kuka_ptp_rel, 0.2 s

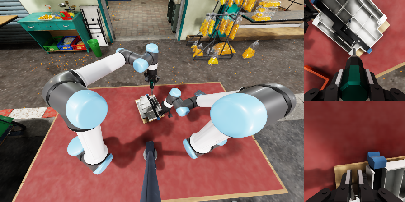R joints 18 3 143 146 73 0, 317 -118 34, -9 29 -95, -29 91 30, 9. L joints 34 21 80 99 90 4, 507 -44 244, -3 0 -100, 50 87 -1, 33. Camera -89 -5 852, 56 -4 -83, -6 -100 0

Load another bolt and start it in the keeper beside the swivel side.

R: GRIP(9.8)
L: PTP_REL {A1 -0.06, A2 0.01, A3 0.03, A4 0.04, A5 0.00, A6 -0.06}
L: GRIP(0.3)
